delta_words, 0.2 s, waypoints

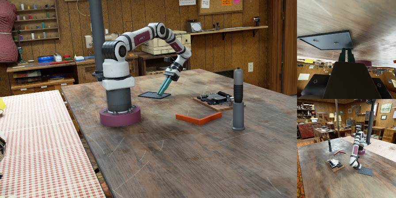R 31 424 1767, -57 71 -40, 58 1 -82, 6. Camera 450, -2 25 97, 100 7 0

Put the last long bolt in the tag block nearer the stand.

R right 14 up 17 near 15 tipaway 5 ccw 1 tipright 1 open 1
